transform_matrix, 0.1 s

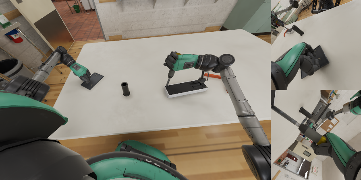R 572 29 207, 64 76 -10, -77 64 -6, 0, tips 36 65 102, 20 36 71, 5 35 70, -9 31 65, -22 30 62. L 416 532 20, 0 -4 -100, 20 98 -3, 4, tips 18 -33 106, 18 -61 108, 6 -43 75, -10 -40 66, -22 -39 60. Base. Head 20 46. Camera 141 28 498, 53 24 -81, 34 -94 -5
right matrix: -0.015 -0.769 0.639 0.572 -0.118 0.636 0.762 0.029 -0.993 -0.064 -0.100 0.207; gripper: 0.000; thumb: 0.036 0.065 0.102; index: 0.020 0.036 0.071; middle: 0.005 0.035 0.070; ring: -0.009 0.031 0.065; little: -0.022 0.030 0.062
left matrix: -0.979 0.204 -0.001 0.416 0.204 0.978 -0.035 0.532 -0.006 -0.035 -0.999 0.020; gripper: 0.004; thumb: 0.018 -0.033 0.106; index: 0.018 -0.061 0.108; middle: 0.006 -0.043 0.075; ring: -0.010 -0.040 0.066; little: -0.022 -0.039 0.060
base: 0.000 0.000 0.000
head: 0.347 0.803

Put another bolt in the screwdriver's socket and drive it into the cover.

right matrix: -0.018 -0.769 0.639 0.572 -0.123 0.636 0.762 0.029 -0.992 -0.065 -0.106 0.206; thumb: 0.034 0.070 0.099; index: 0.022 0.044 0.057; middle: 0.005 0.046 0.057; ring: -0.010 0.043 0.053; little: -0.022 0.039 0.046
left matrix: -0.979 0.204 0.000 0.416 0.204 0.978 -0.035 0.532 -0.007 -0.034 -0.999 0.020; ring: -0.010 -0.040 0.065; little: -0.021 -0.039 0.059
